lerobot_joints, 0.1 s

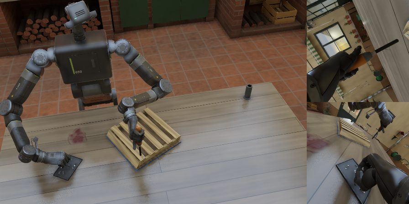R joints 40 43 -53 74 111 -67 -81, 438 -182 28, -7 27 -96, 5 96 27, 0, tips 18 41 106, 19 53 108, 7 45 63, -10 43 56, -22 42 51. L joints 34 39 -45 117 -16 -75 -16, 547 269 232, 58 76 -29, -78 62 5, 0, tips 65 -96 78, 21 -31 76, 6 -28 63, -11 -28 59, -28 -41 71. Torso joints 323. Base. Camera 1534 163 1415, -72 10 -68, 18 98 -4
{"right_j1.pos": 40.2, "right_j2.pos": 42.8, "right_j3.pos": -52.9, "right_j4.pos": 74.1, "right_j5.pos": 111.3, "right_j6.pos": -67.1, "right_j7.pos": -81.1, "right_grip.pos": 0, "right_thumb_x.pos": 17.8, "right_thumb_y.pos": 40.6, "right_thumb_z.pos": 106.1, "right_index_x.pos": 18.9, "right_index_y.pos": 52.8, "right_index_z.pos": 108.1, "right_middle_x.pos": 6.6, "right_middle_y.pos": 44.8, "right_middle_z.pos": 62.8, "right_ring_x.pos": -10.2, "right_ring_y.pos": 42.8, "right_ring_z.pos": 56.1, "right_little_x.pos": -22.1, "right_little_y.pos": 41.7, "right_little_z.pos": 51.1, "left_j1.pos": 34.0, "left_j2.pos": 38.5, "left_j3.pos": -44.9, "left_j4.pos": 116.7, "left_j5.pos": -15.7, "left_j6.pos": -75.3, "left_j7.pos": -15.8, "left_grip.pos": 0, "left_thumb_x.pos": 64.9, "left_thumb_y.pos": -96.2, "left_thumb_z.pos": 78.4, "left_index_x.pos": 21.0, "left_index_y.pos": -31.0, "left_index_z.pos": 75.7, "left_middle_x.pos": 5.7, "left_middle_y.pos": -28.1, "left_middle_z.pos": 63.4, "left_ring_x.pos": -10.9, "left_ring_y.pos": -27.5, "left_ring_z.pos": 58.7, "left_little_x.pos": -27.9, "left_little_y.pos": -40.7, "left_little_z.pos": 70.6, "t1.pos": 323.4, "forward.pos": 0.0, "left.pos": 0.0, "turn_left.pos": 0.0}

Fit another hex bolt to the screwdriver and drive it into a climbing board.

{"right_j1.pos": 34.4, "right_j2.pos": 47.0, "right_j3.pos": -51.0, "right_j4.pos": 80.1, "right_j5.pos": 114.4, "right_j6.pos": -53.7, "right_j7.pos": -69.0, "right_grip.pos": 0, "right_thumb_x.pos": 18.4, "right_thumb_y.pos": 45.2, "right_thumb_z.pos": 103.6, "right_index_x.pos": 19.9, "right_index_y.pos": 47.7, "right_index_z.pos": 104.6, "right_middle_x.pos": 6.6, "right_middle_y.pos": 45.0, "right_middle_z.pos": 63.1, "right_ring_x.pos": -10.4, "right_ring_y.pos": 43.0, "right_ring_z.pos": 56.1, "right_little_x.pos": -21.8, "right_little_y.pos": 41.7, "right_little_z.pos": 51.2, "left_j1.pos": 35.6, "left_j2.pos": 35.8, "left_j3.pos": -45.2, "left_j4.pos": 118.6, "left_j5.pos": -14.9, "left_j6.pos": -78.7, "left_j7.pos": -17.1, "left_grip.pos": 0, "left_thumb_x.pos": 64.3, "left_thumb_y.pos": -95.4, "left_thumb_z.pos": 80.1, "left_index_x.pos": 21.7, "left_index_y.pos": -31.0, "left_index_z.pos": 71.3, "left_middle_x.pos": 5.6, "left_middle_y.pos": -30.7, "left_middle_z.pos": 58.9, "left_ring_x.pos": -11.2, "left_ring_y.pos": -29.4, "left_ring_z.pos": 54.5, "left_little_x.pos": -28.0, "left_little_y.pos": -41.5, "left_little_z.pos": 69.3, "t1.pos": 323.9, "forward.pos": 0.0, "left.pos": 0.0, "turn_left.pos": 0.0}
